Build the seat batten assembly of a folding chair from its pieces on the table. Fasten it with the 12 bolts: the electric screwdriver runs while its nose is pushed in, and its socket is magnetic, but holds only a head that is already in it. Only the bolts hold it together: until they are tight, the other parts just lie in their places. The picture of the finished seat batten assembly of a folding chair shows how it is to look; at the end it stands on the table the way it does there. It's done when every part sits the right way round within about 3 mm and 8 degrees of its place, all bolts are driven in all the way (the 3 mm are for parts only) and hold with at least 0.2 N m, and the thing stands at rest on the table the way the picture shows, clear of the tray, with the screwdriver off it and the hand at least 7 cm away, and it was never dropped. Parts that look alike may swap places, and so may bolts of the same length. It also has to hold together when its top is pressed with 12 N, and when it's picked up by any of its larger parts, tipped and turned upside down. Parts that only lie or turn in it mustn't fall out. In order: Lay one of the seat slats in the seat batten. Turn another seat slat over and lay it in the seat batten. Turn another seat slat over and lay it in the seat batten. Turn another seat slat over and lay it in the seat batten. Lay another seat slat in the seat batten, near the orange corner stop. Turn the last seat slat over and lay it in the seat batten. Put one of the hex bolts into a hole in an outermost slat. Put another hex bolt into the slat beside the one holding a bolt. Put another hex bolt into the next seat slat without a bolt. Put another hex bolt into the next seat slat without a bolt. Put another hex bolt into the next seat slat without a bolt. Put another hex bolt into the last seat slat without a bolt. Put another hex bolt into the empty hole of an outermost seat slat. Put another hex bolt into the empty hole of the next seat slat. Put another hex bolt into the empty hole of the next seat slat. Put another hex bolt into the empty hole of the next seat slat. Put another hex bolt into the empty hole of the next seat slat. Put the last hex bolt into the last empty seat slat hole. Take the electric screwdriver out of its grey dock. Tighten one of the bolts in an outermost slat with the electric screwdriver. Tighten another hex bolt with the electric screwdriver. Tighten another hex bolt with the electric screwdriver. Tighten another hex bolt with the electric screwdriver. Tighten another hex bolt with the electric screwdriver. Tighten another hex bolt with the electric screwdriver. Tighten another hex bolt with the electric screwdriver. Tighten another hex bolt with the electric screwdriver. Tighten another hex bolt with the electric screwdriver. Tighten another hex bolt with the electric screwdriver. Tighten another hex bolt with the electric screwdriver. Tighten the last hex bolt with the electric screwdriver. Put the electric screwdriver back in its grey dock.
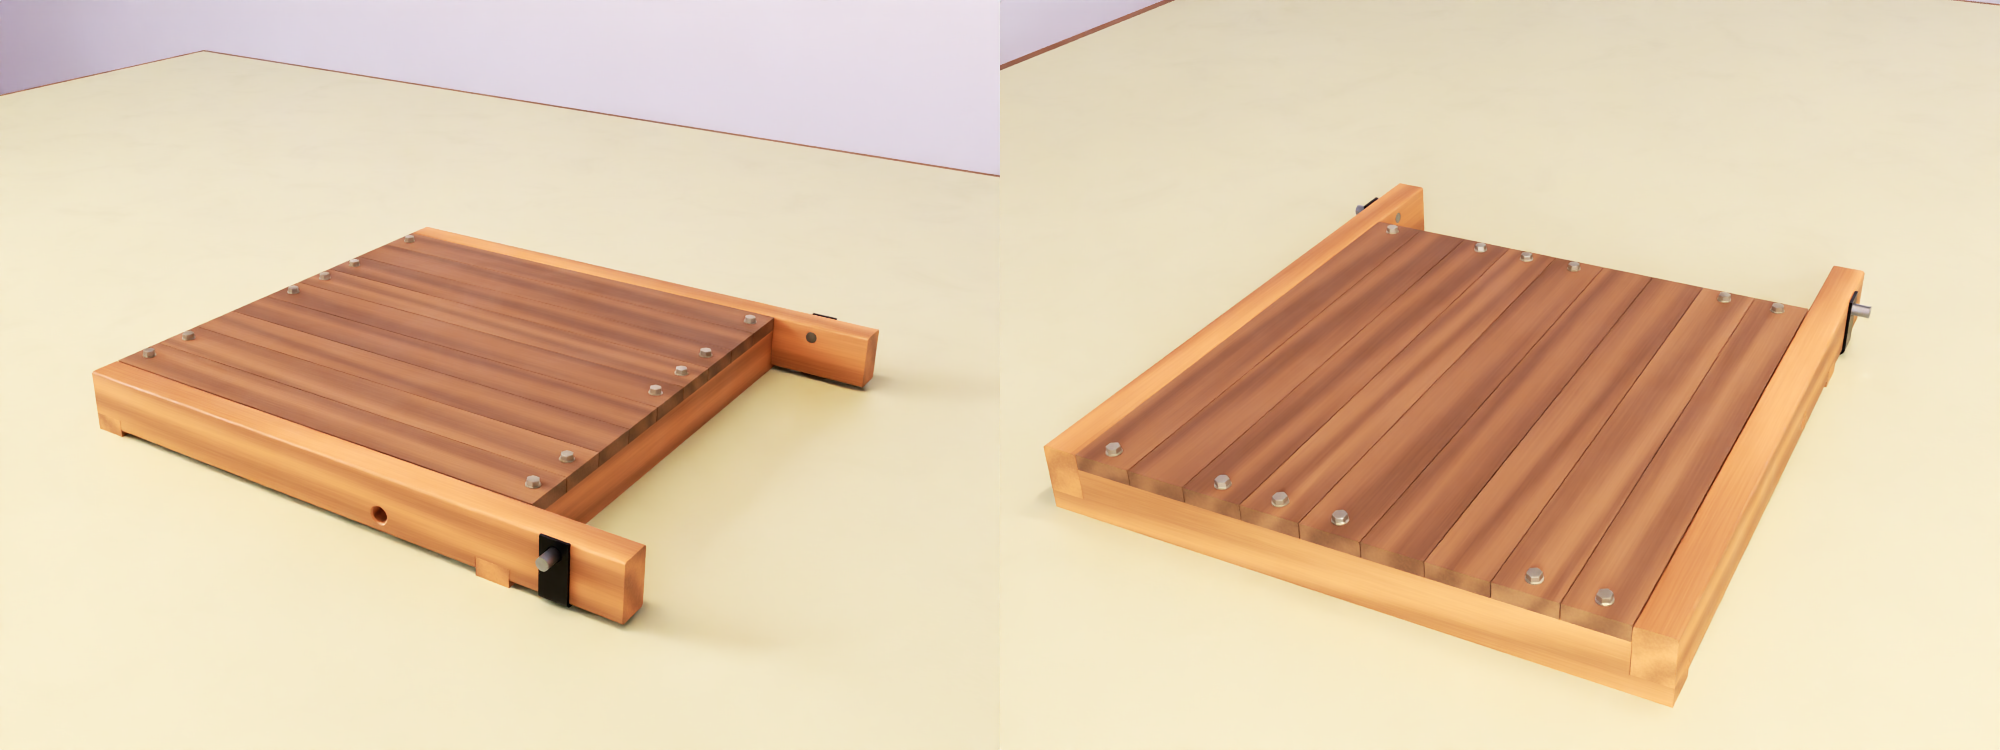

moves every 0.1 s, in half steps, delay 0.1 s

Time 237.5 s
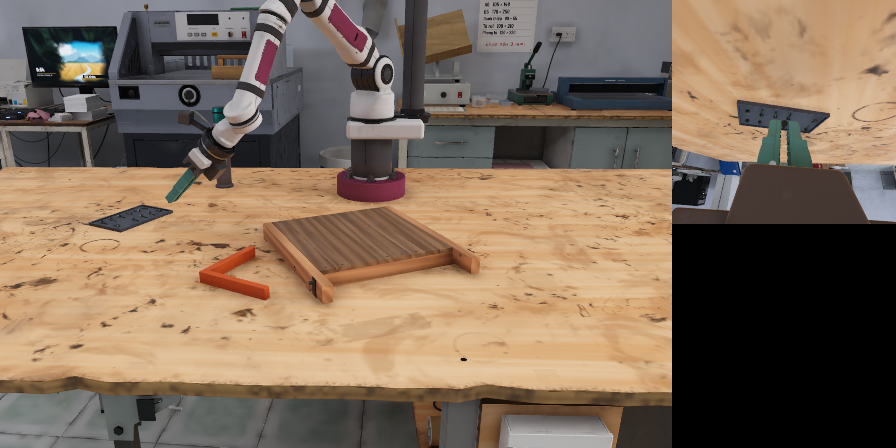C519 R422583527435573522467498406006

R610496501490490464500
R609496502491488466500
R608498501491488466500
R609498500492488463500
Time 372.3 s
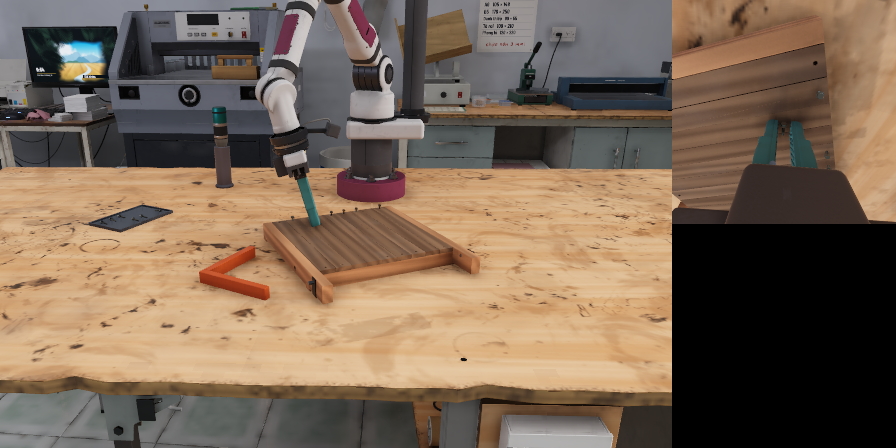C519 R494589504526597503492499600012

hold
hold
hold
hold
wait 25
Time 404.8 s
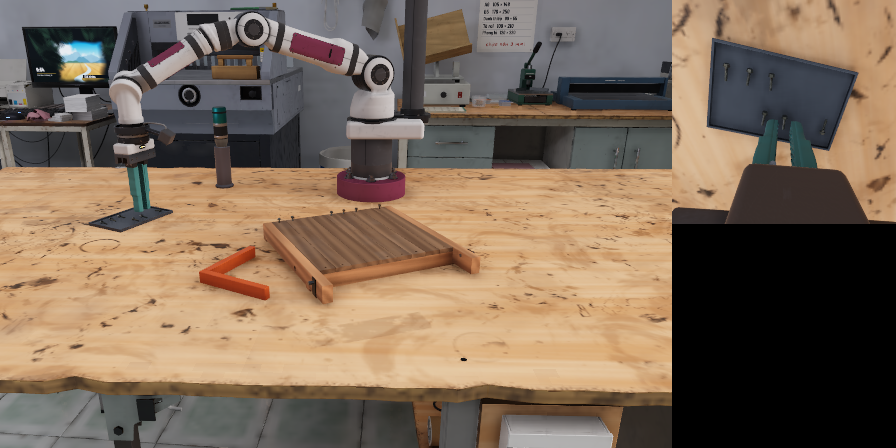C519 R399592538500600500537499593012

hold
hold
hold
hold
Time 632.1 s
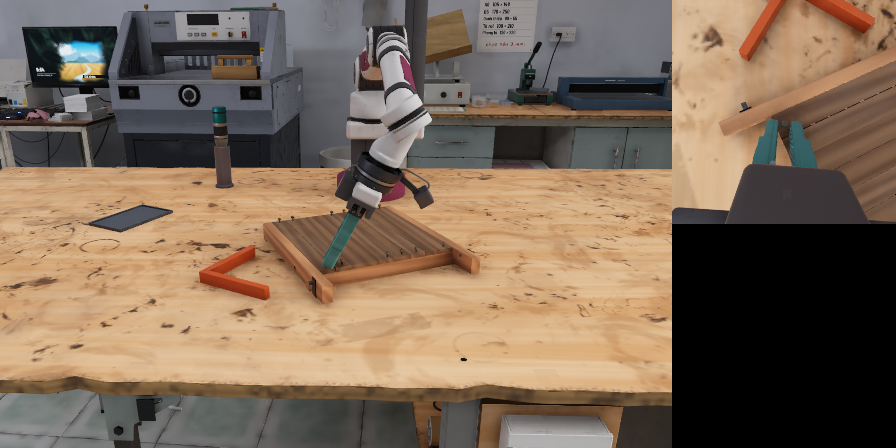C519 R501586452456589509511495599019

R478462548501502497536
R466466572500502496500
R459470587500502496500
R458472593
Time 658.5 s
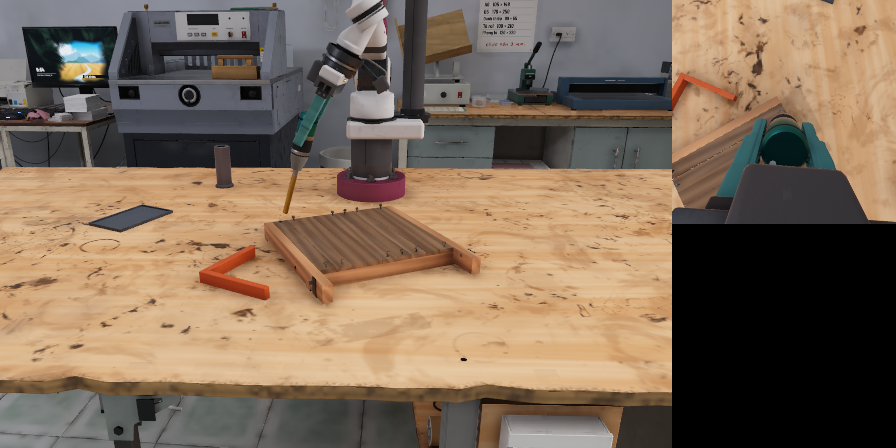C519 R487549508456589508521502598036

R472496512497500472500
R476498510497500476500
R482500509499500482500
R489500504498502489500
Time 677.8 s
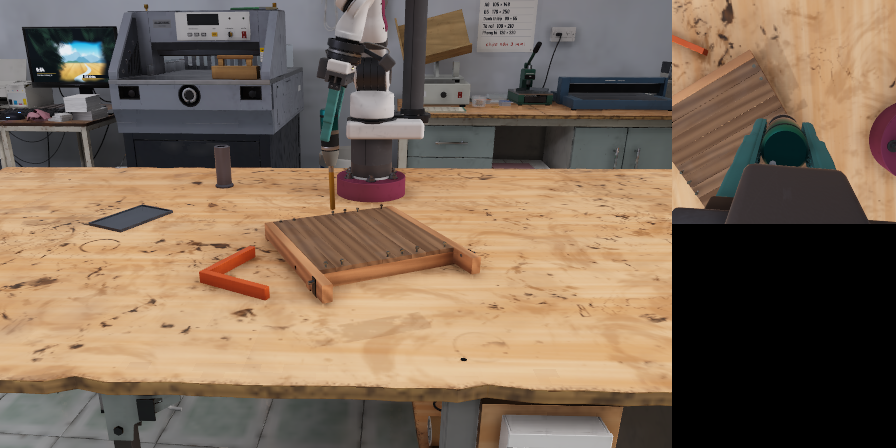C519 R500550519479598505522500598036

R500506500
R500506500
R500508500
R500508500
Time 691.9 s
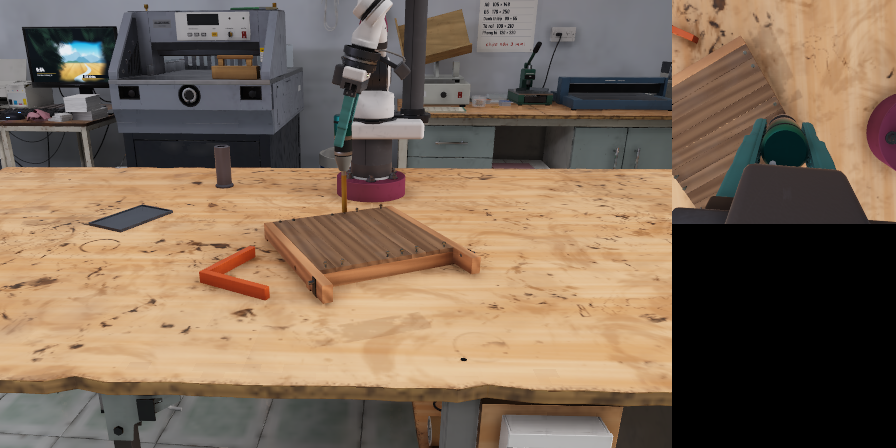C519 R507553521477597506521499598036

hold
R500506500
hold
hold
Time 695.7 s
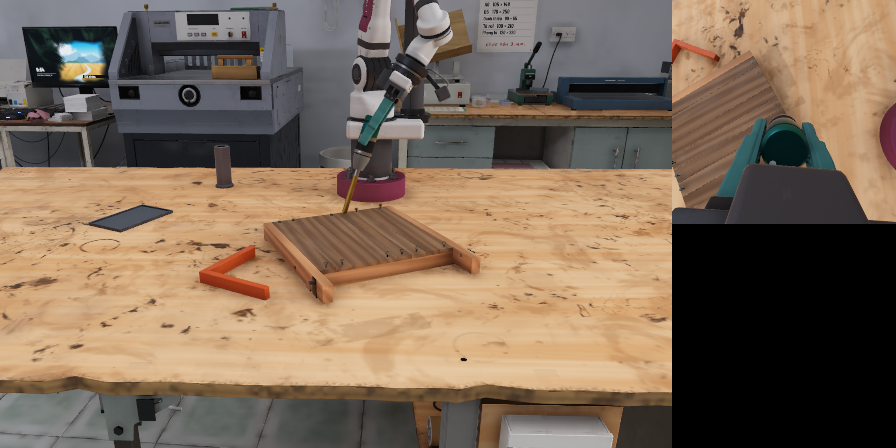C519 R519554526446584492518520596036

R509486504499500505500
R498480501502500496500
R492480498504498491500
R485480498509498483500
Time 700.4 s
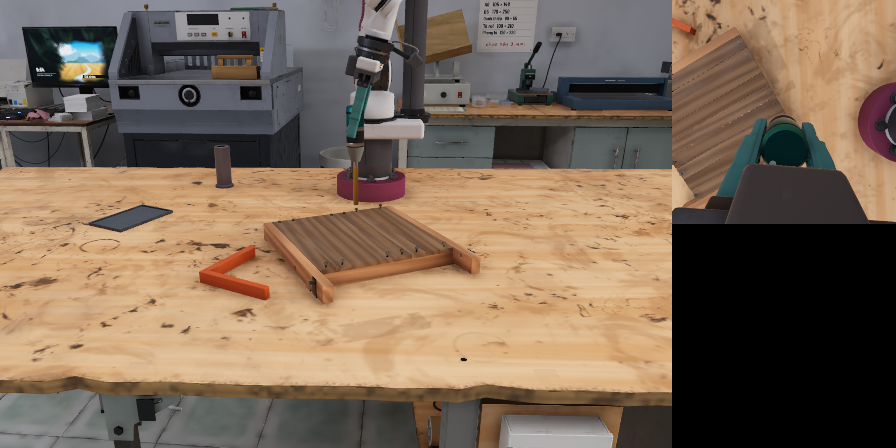C519 R513549524476597505521500598036

R500508500
R500506500
R500506500
R500508500
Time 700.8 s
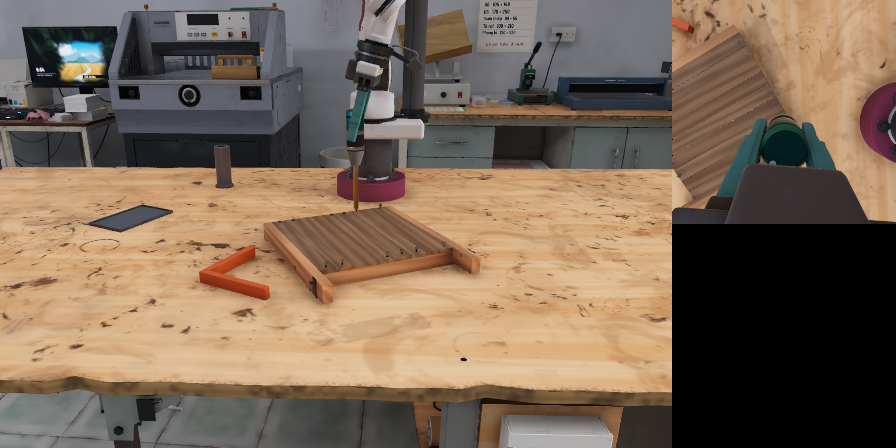C519 R513551524477597505521500598036

R501508502
R501508502
R500508500
R498508501
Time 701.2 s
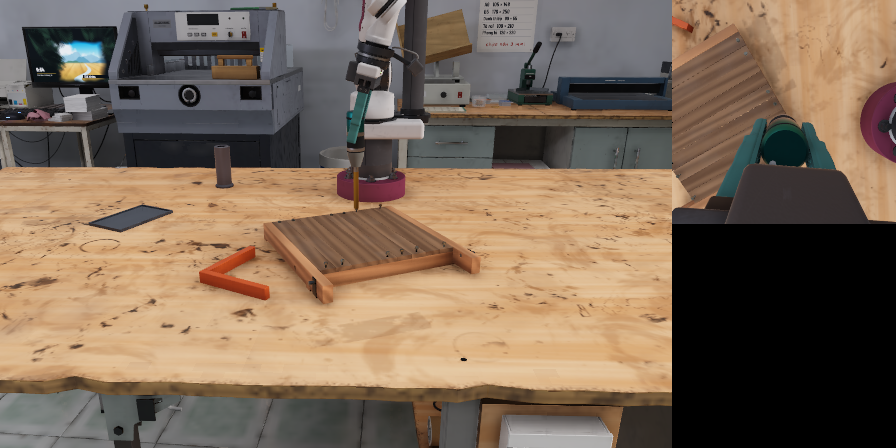C519 R513552524477597505521500598036

hold
R500506500
hold
hold
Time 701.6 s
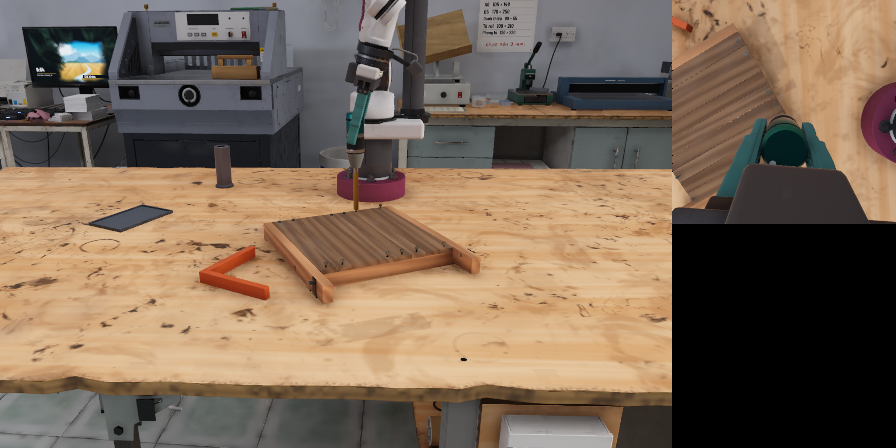C519 R513552524477597505521500598036

hold
R500506500
hold
hold
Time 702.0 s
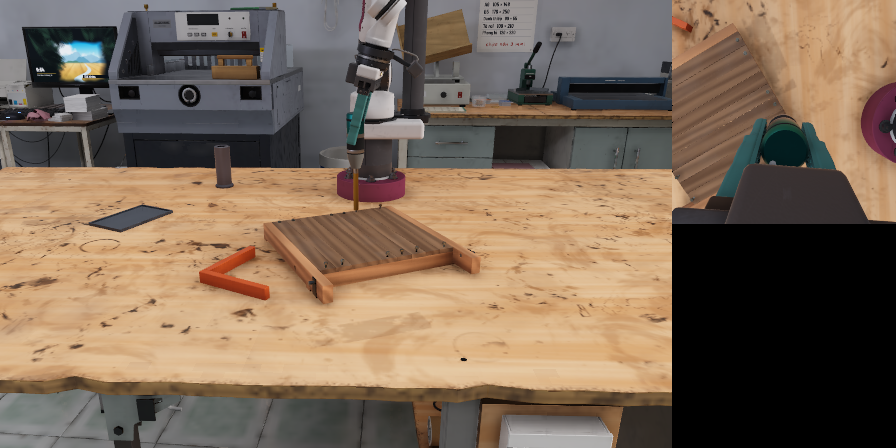C519 R513553524476597506521500598036

hold
R498506501
hold
hold
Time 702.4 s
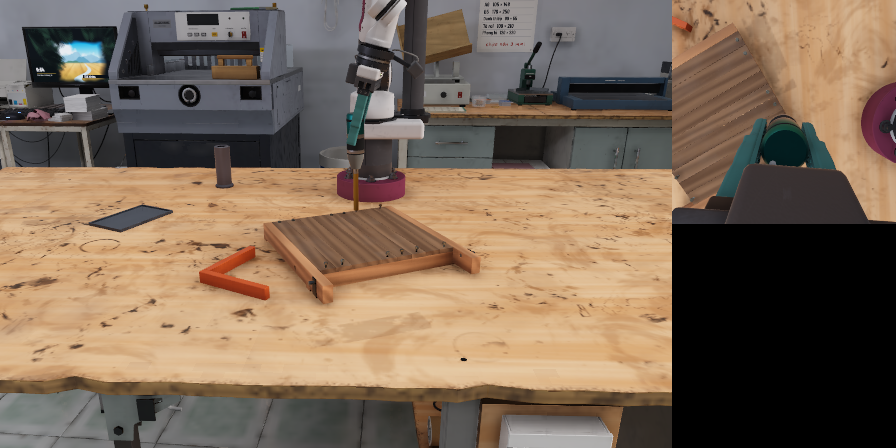C519 R513553524477597505521500598036

hold
hold
R500506500
hold
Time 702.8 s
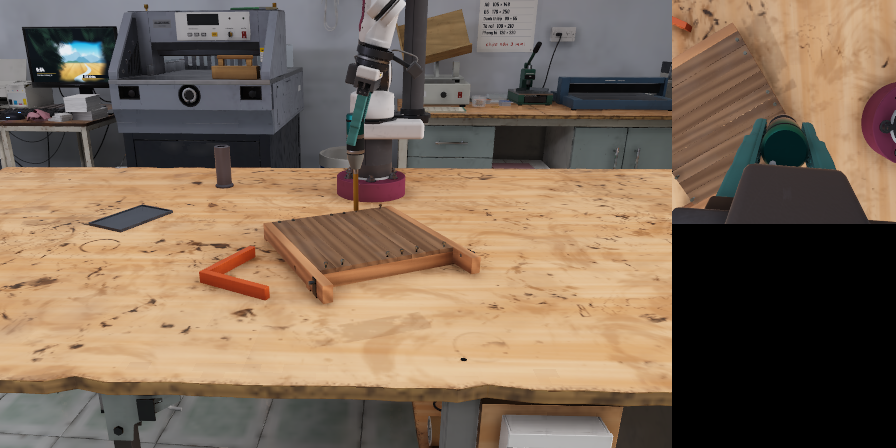C519 R513553524477597505521500598036

hold
hold
hold
hold
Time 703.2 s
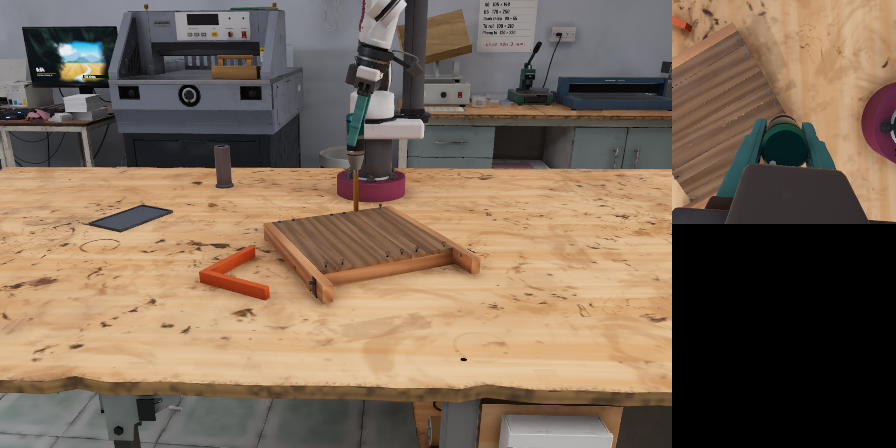C519 R513553524477597506521500598036

R500506500
hold
hold
hold
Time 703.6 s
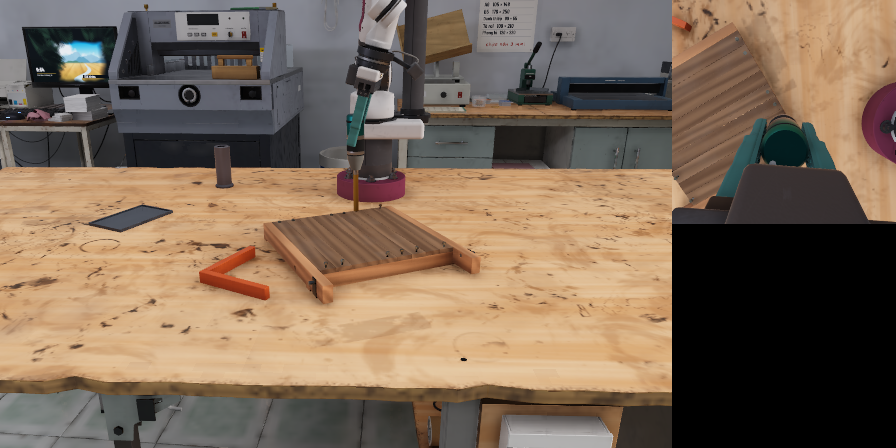C519 R513553524476597506521499598036

hold
R498506501
hold
hold
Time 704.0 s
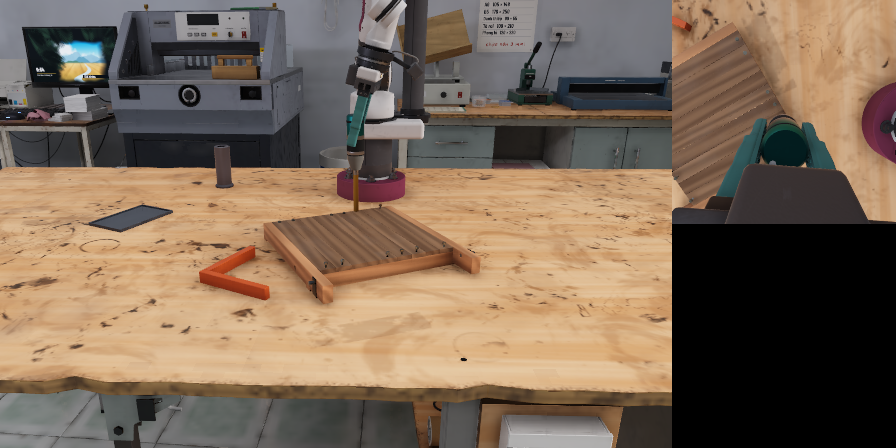C519 R513554524477597506521500598036

hold
R500506500
hold
hold
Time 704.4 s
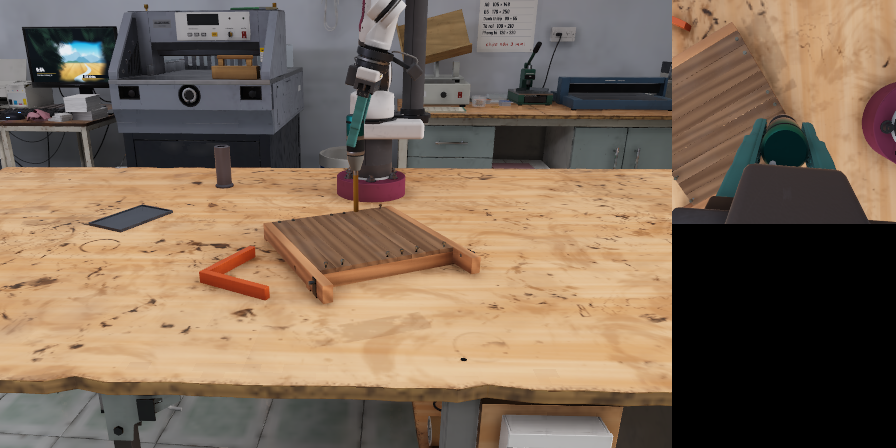C519 R513554524477597505521500598036

hold
hold
hold
hold
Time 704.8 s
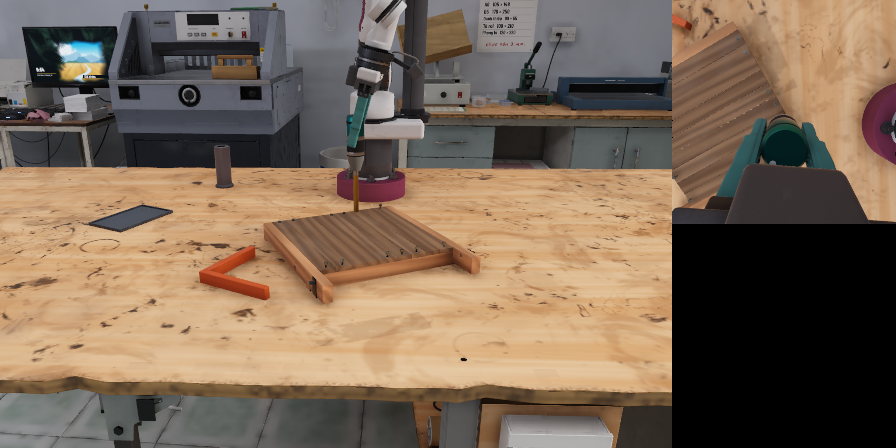C519 R513554524476597505520500598036

hold
hold
hold
hold
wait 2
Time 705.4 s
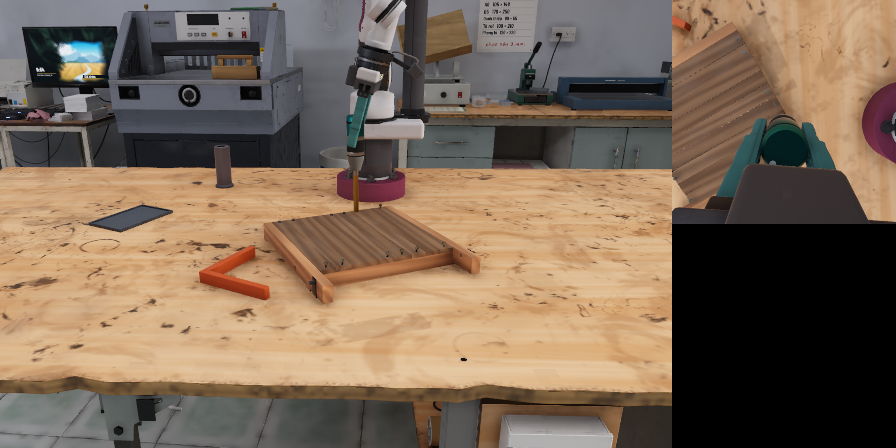C519 R513554524477597506521500598036

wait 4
R503498501498500501500
R508492502498500504500
R520494507494500513500
R531498512491500520500
R534500514490500522500
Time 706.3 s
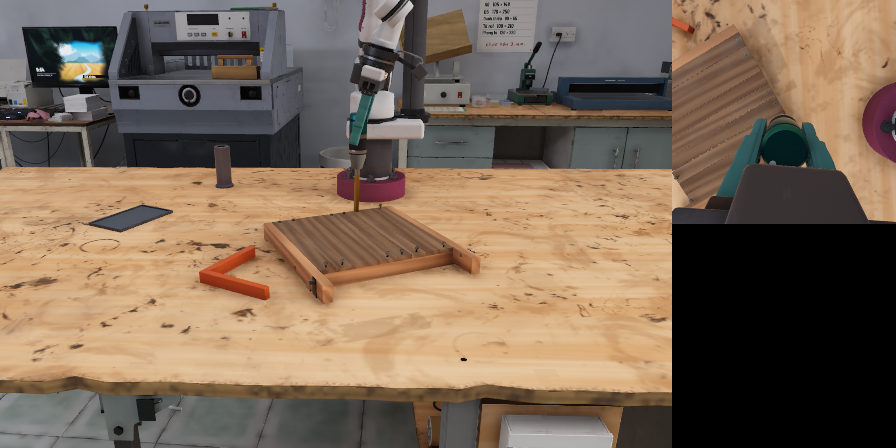C519 R515553524471596503521503598036

R534502514490500522500
R534502514490500522500
R534504514490500522500
R533504513491500520500
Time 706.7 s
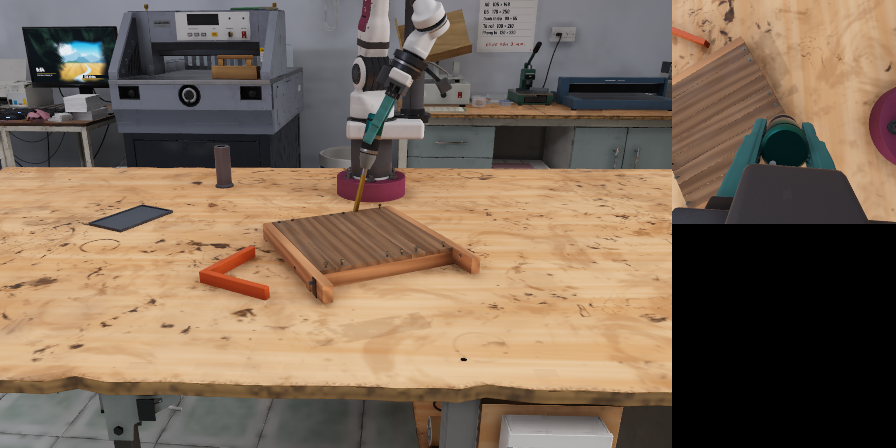C519 R521553527453588495519515597036

R528504511492500519500
R517494506496500512500
R508484502
R501480502502500496500
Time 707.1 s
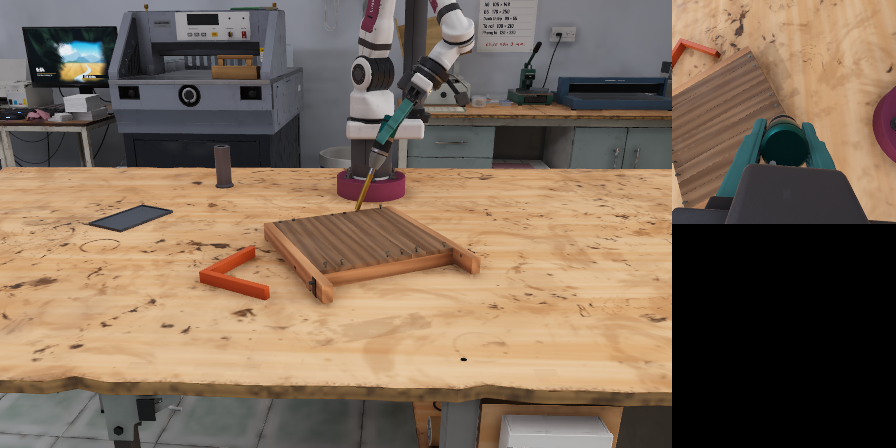C519 R527554530441580490516524596036

R498480501504498491500
R496478500509498483500
R494478501512498477500
R493484500511500472500
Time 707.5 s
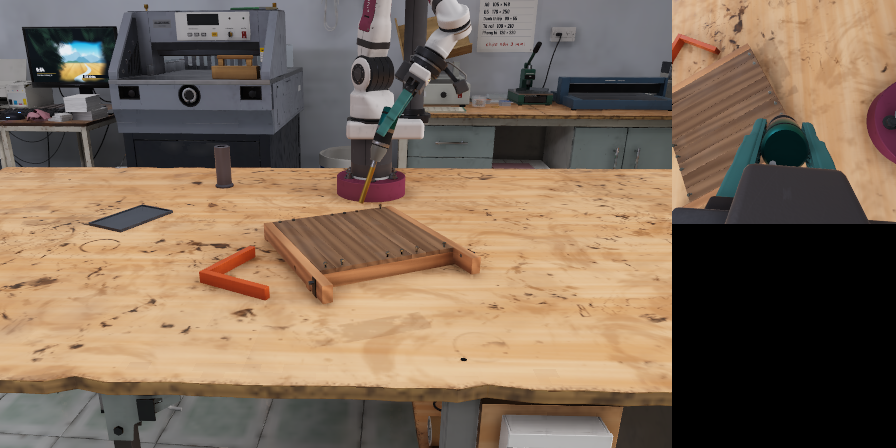C519 R527550530447585493517519597036

R490492499511500472500
R489496497512502474500
R492498498511502475500
R495500499508502481500
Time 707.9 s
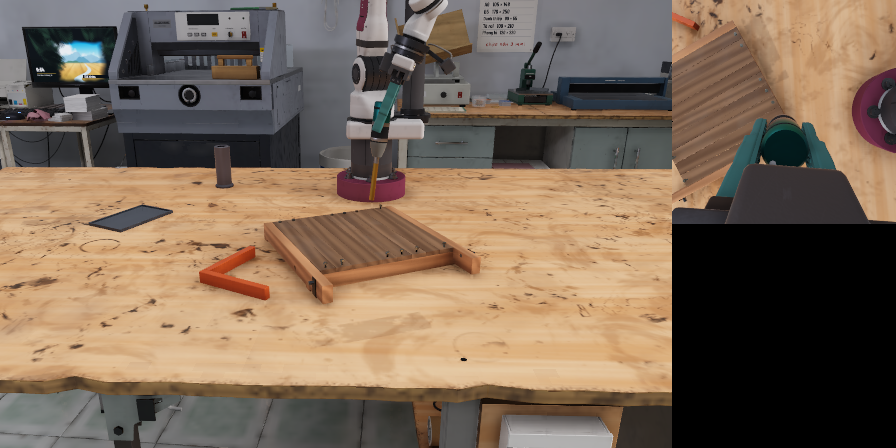C519 R525548530467594501520506598036

R495500499504502488500
R497500499
hold
hold
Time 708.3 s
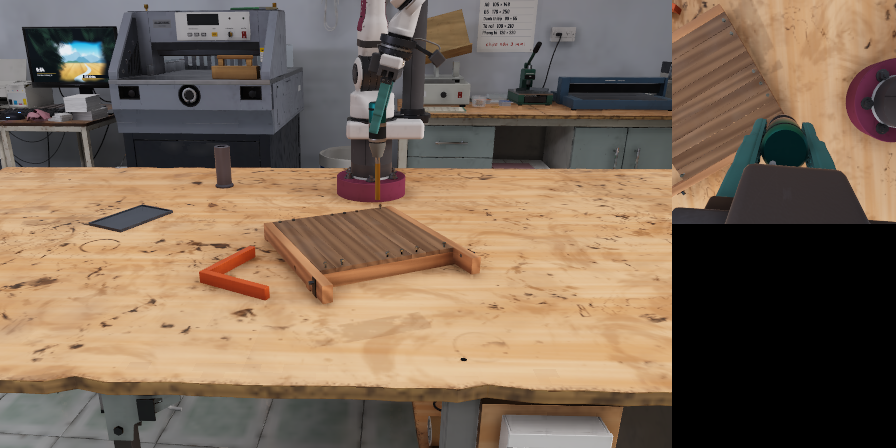C519 R524548529477597506522500598036

hold
hold
hold
hold
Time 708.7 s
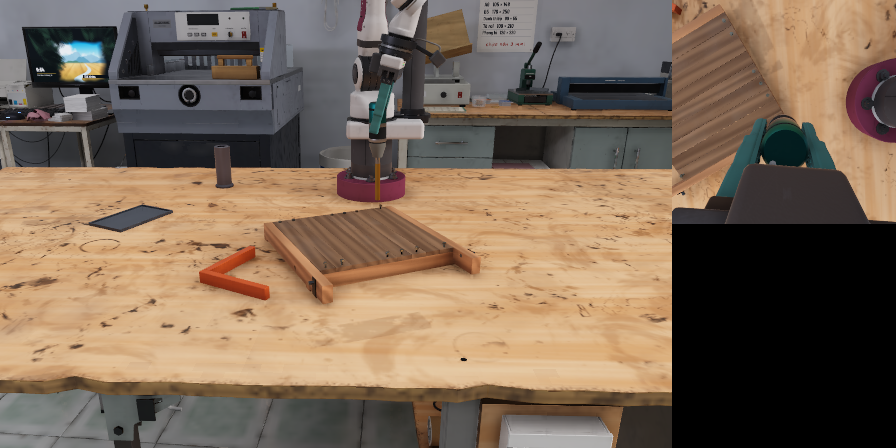C519 R524548530477597505522500598036

hold
hold
hold
hold
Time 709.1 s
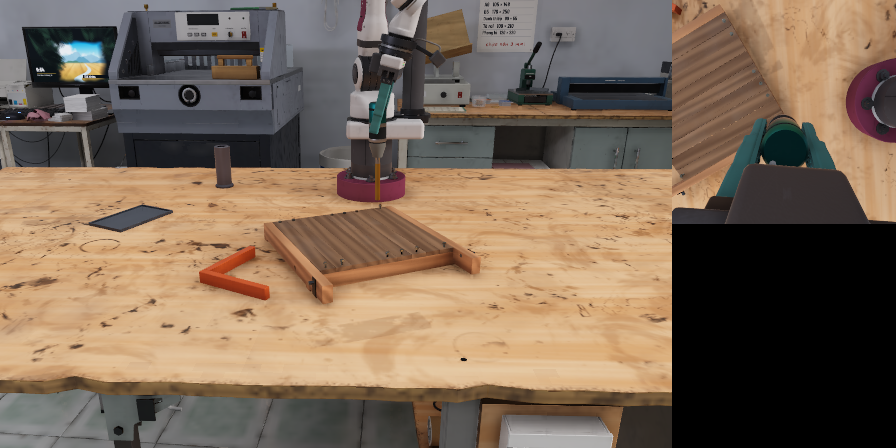C519 R524548530477597505522500598036

hold
hold
hold
hold
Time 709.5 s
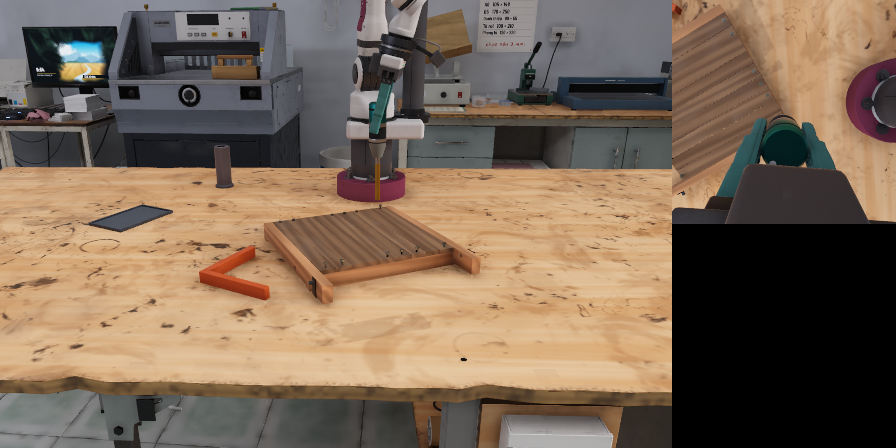C519 R524548530477597505522500598036

hold
hold
hold
hold
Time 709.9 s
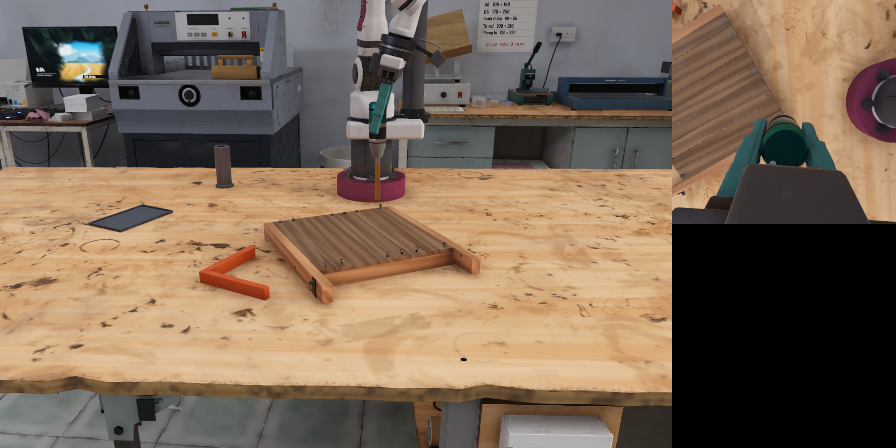C519 R524548530477597505522500598036

hold
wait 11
R503500498
R508502498
R510502497
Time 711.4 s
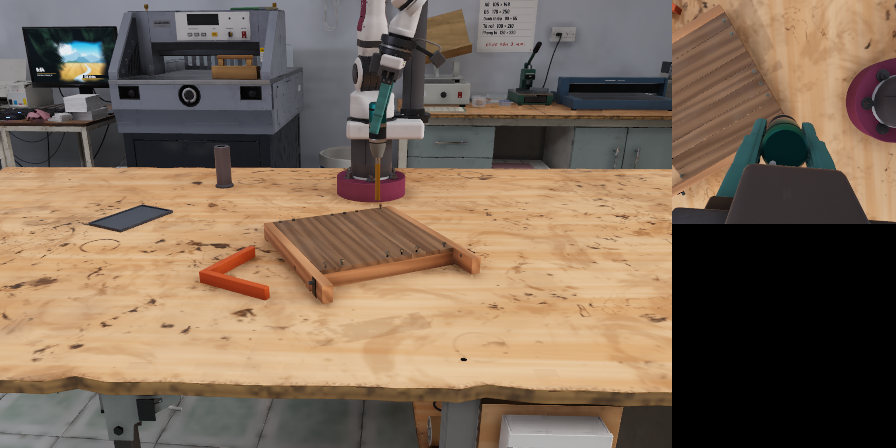C519 R524548529477597505522500598036

R505504497
R502508499
R500508500
R502508499
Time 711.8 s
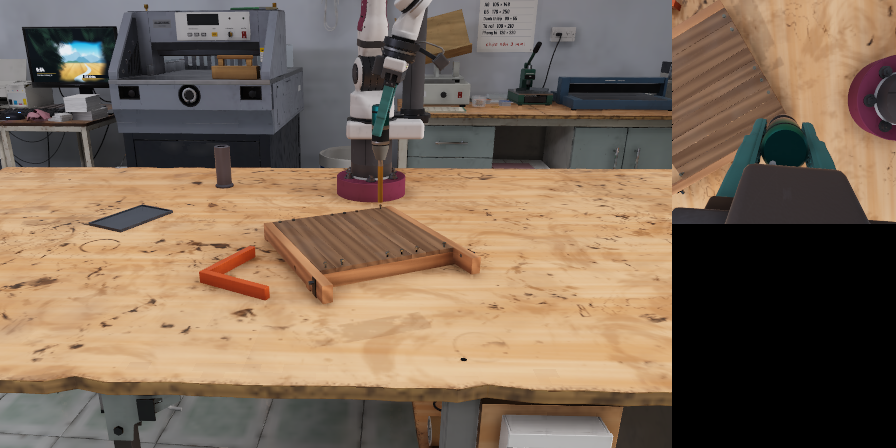C519 R525550529477597506522500598036

R500506500
R500506500
R500508500
R500508500
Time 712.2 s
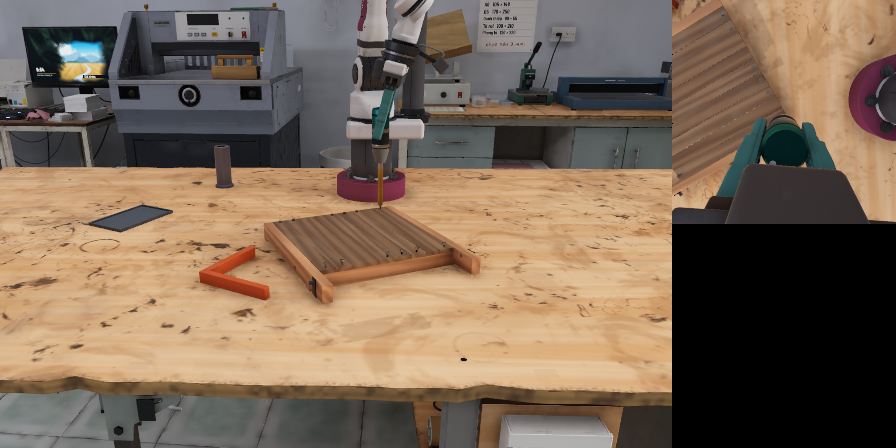C519 R525551529476597506522499598036

R500508500
R500508500
hold
R500506500
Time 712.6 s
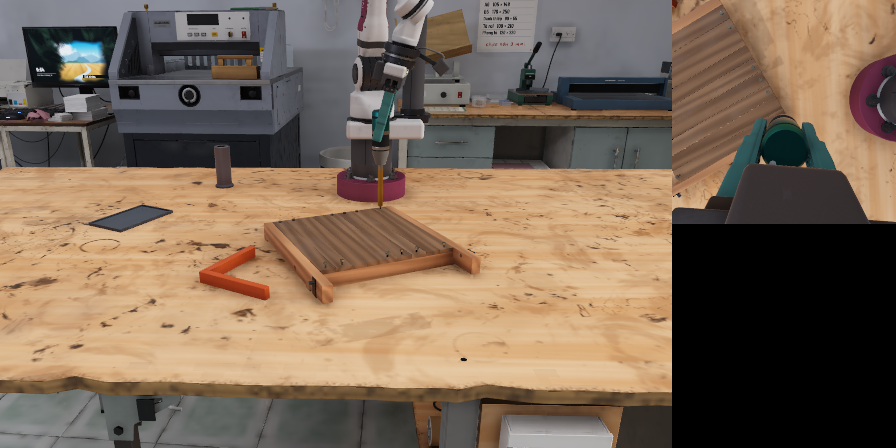C519 R525552529476597506522499598036

hold
R500506500
hold
hold
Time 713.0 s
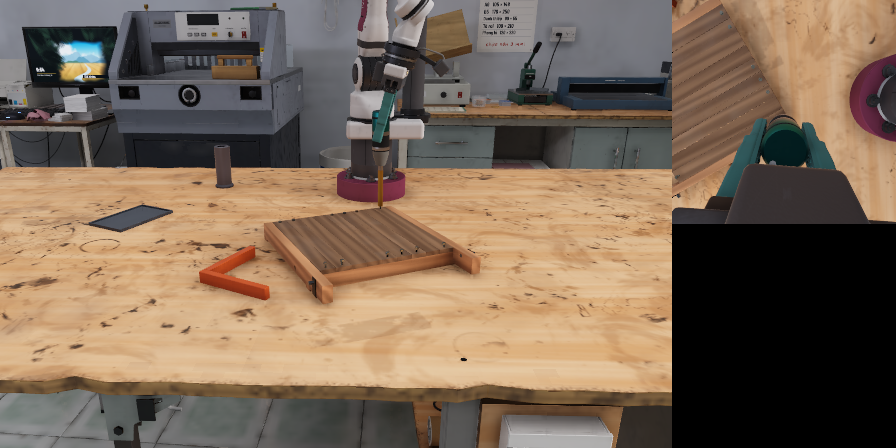C519 R526552529476597506522499598036

hold
R500506500
hold
hold
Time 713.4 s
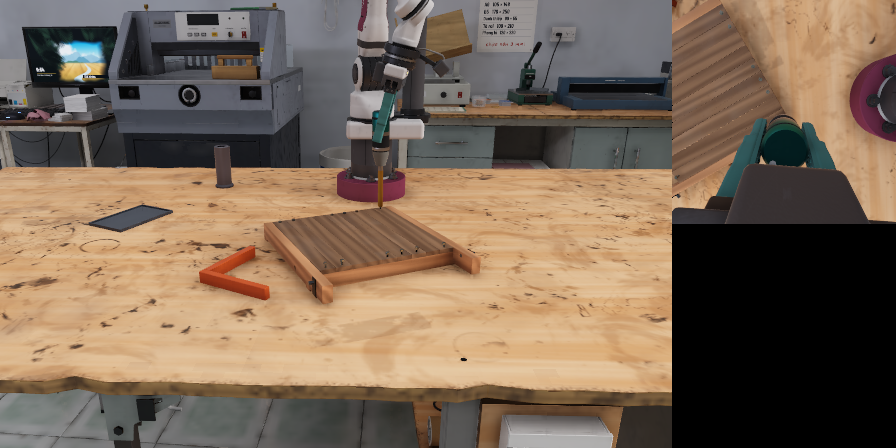C519 R526553529476597506522499598036

hold
hold
R500506500
hold
